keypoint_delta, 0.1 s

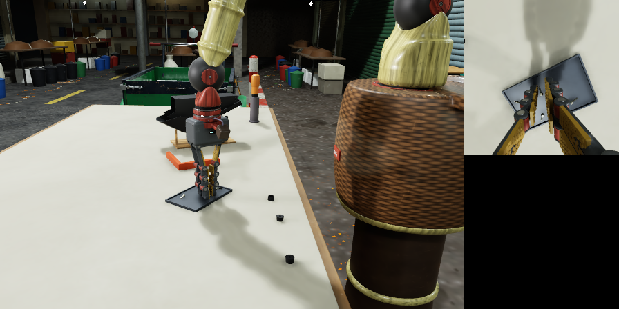R -54 377 865, 0 100 1, -85 1 -52, 12. Base. Camera 400, 0 31 95, 100 -1 0

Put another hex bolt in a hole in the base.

R500500500490501495511501507
